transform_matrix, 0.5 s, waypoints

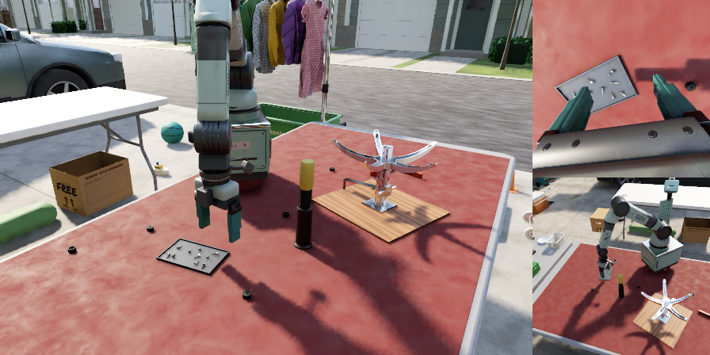R -92 -465 86, 1 0 -100, 65 -76 1, 88. Camera -134 -1239 548, 18 90 -40, 98 -19 1
matrix: 0.764 0.645 0.014 -0.092 0.645 -0.764 -0.004 -0.465 0.008 0.012 -1.000 0.086; gripper: 0.088

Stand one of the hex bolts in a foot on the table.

matrix: 0.888 0.460 -0.002 -0.130 0.460 -0.888 -0.003 -0.443 -0.003 0.002 -1.000 0.067
